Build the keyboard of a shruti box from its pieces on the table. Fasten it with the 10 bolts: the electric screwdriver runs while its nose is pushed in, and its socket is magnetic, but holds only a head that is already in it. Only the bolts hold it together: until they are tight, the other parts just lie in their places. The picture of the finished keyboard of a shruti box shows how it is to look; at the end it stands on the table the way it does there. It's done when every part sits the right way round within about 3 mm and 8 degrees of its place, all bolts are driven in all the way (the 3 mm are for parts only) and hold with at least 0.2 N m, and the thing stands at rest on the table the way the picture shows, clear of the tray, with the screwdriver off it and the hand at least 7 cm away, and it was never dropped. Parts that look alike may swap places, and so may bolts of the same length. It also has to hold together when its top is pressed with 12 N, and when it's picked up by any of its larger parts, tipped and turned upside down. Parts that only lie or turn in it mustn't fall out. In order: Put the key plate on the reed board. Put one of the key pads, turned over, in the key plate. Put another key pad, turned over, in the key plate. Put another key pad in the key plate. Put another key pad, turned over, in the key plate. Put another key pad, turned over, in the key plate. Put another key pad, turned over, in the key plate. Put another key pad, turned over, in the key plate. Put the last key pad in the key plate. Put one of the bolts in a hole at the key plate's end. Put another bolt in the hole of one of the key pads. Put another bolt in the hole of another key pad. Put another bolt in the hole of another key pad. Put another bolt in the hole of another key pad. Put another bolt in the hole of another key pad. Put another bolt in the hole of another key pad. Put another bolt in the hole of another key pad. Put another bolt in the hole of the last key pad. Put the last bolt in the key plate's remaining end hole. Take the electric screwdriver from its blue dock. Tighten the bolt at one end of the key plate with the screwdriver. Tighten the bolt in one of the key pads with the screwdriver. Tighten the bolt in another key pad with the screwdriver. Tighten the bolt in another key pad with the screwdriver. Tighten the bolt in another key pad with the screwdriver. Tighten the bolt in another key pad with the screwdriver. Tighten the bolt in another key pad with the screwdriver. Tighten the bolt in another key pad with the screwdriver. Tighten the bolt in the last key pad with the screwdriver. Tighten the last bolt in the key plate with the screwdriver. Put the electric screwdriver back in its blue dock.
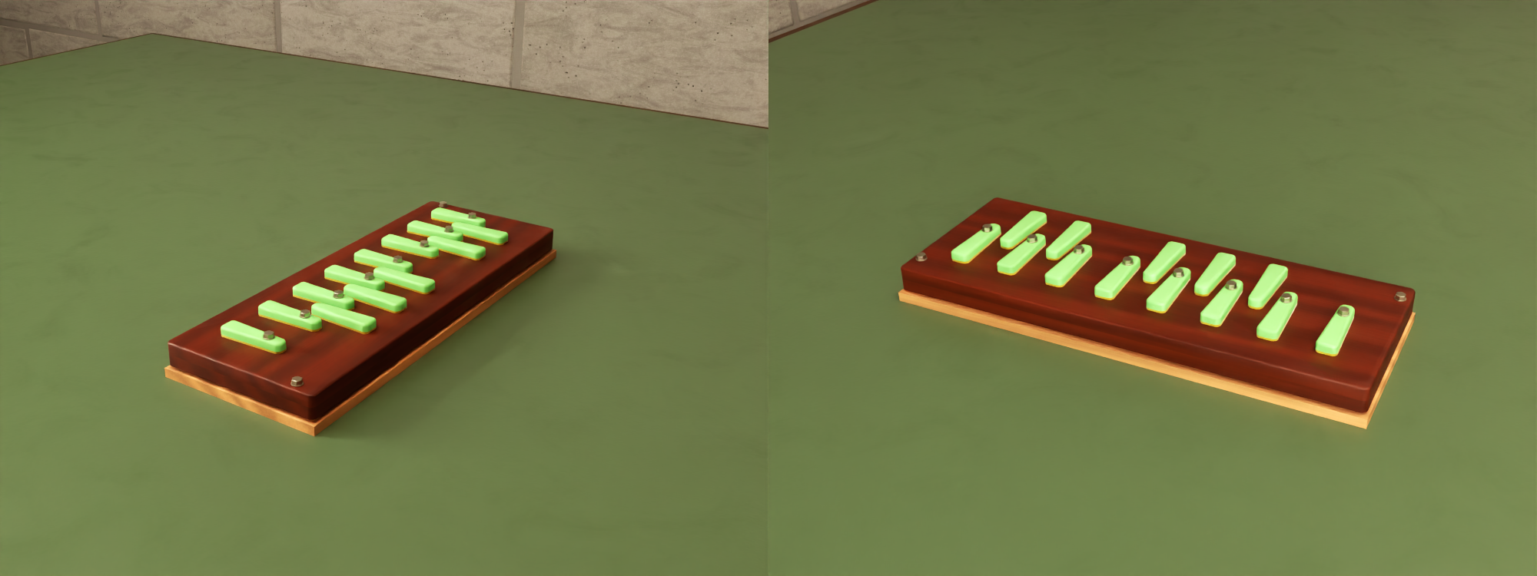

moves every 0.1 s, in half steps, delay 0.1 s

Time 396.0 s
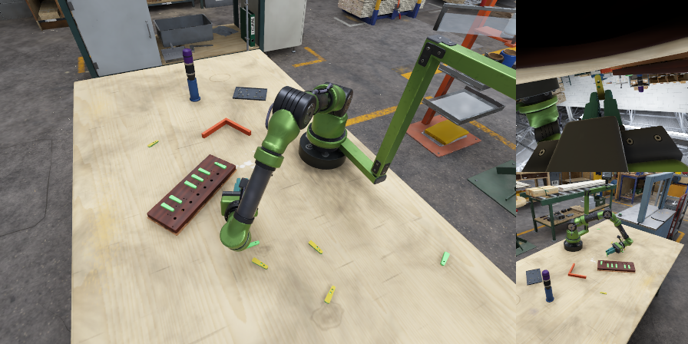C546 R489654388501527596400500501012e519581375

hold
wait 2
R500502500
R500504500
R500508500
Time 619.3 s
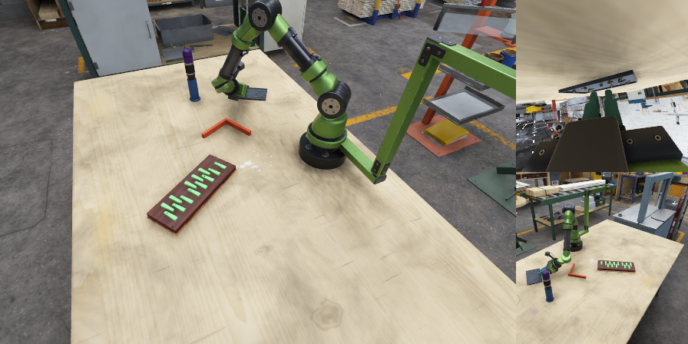C546 R486659526534558574409500541012e504561460

R508514519
R503514508
R500512503
R500508500
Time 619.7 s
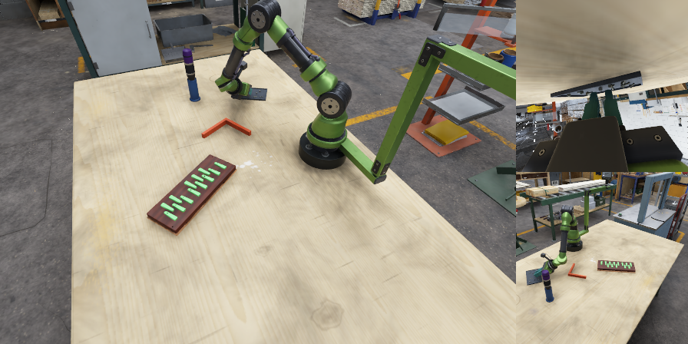C546 R488662531535558574409501542012e503564463

R500504500500500500487
hold
hold
hold
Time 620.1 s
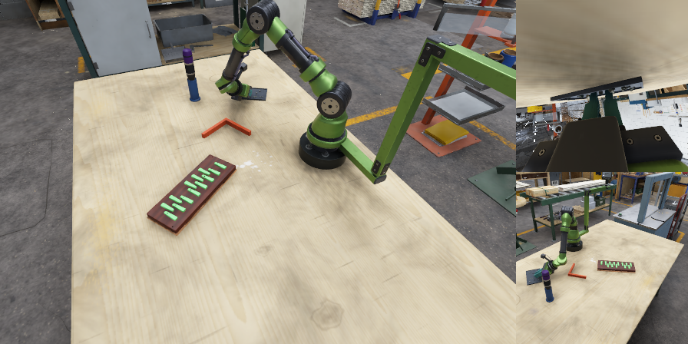C546 R488663531535558574409501542009e503564463

hold
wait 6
Re470510448
hold
hold
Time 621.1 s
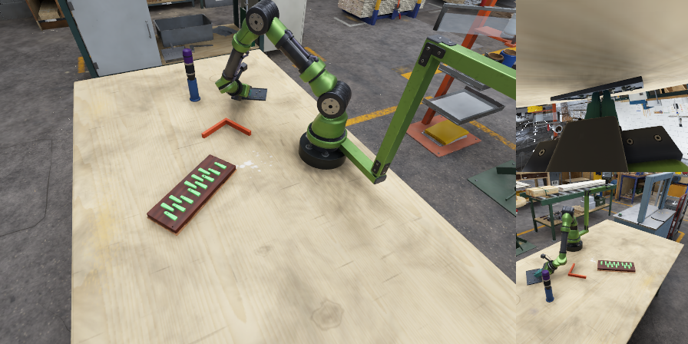C546 R488663531535558574409501542006e499565456

hold
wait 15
R500500500
R500494500
R498484494498504501500
